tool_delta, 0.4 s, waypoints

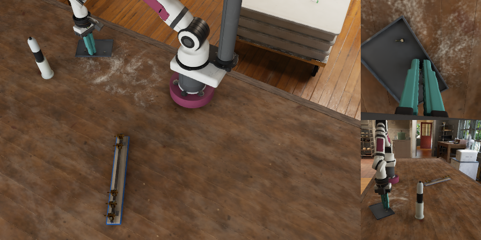R -371 1070 1048, 3 100 -9, -61 -5 -79, 6. Camera 1848, -1 84 55, 100 1 0

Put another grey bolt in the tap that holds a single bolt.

R502502493500500500501
